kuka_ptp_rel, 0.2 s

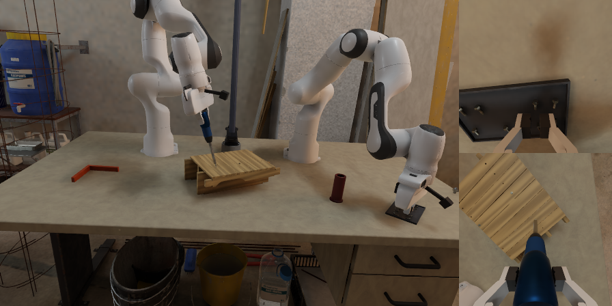R joints 21 -14 9 145 23 40 -62, 456 -111 276, 5 27 -96, 97 -25 -2, 37. L joints -34 36 9 119 -11 26 -155, 587 598 28, 0 0 -100, 66 -75 0, 9. Camera 1473 -35 515, -94 2 -33, 0 100 5

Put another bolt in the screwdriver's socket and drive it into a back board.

R: PTP_REL {A1 0.05, A2 0.28, A3 -0.01, A4 0.16, A5 0.14, A6 -0.43, A7 -0.18}
R: GRIP(26.9)
L: PTP_REL {A1 0.12, A2 0.61, A3 -0.14, A4 -0.19, A5 -0.16, A6 -0.42, A7 0.14}
L: GRIP(9.7)
